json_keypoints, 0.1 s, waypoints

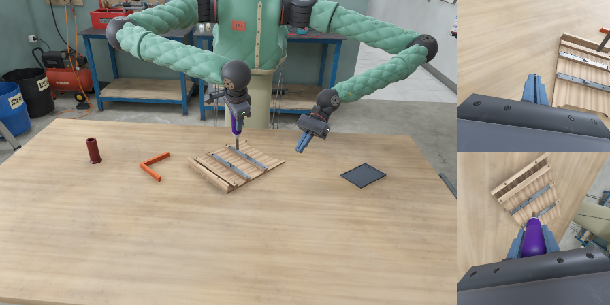R 774 3 244, -39 -1 -92, -79 -50 35, 33. L 720 230 122, 55 -47 -69, -64 -77 1, 2. Base. Camera 1798 81 760, -85 -9 -53, -10 99 0
{"right": {"points": [821.5, 4.6, 354.0, 795.4, 16.7, 234.5, 753.1, -10.0, 252.9]}, "left": {"points": [654.1, 286.2, 204.8, 713.1, 221.9, 121.7, 727.1, 238.5, 121.6]}, "base": [0.0, 0.0, 0.000]}

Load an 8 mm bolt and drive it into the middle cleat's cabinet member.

{"right": {"points": [840.7, 77.2, 386.9, 802.7, 105.5, 276.2, 786.4, 95.0, 280.9]}, "left": {"points": [654.0, 285.2, 205.6, 713.4, 221.6, 122.4, 726.3, 237.0, 122.2]}, "base": [0.1, -0.6, 0.000]}
